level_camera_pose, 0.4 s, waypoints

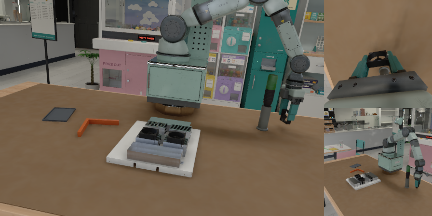R 563 364 1057, 0 100 0, 13 0 -99, 54. Camera 428, 2 33 94, 100 -7 0
R641591514500600500513500401054

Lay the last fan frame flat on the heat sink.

R631588474500600500513500401044
